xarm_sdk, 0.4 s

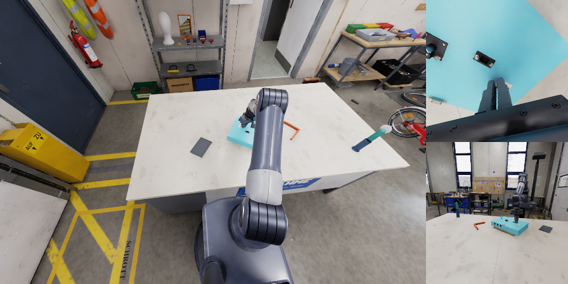R 678 -145 87, 21 8 -98, -32 95 1, 6. Base. Head -6 54. Camera 15 145 843, 58 -6 -81, -10 -99 0
arm.set_servo_cartesian([678.3, -145.5, 87.2, 179.7, 12.7, -161.4])
arm.set_gripper_position(47)
base.move(0.0, 0.0, 0.0)
head.move(-5.9, 53.9)

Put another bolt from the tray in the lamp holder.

arm.set_servo_cartesian([678.4, -145.2, 83.0, 179.7, 12.7, -161.4])
arm.set_gripper_position(29)
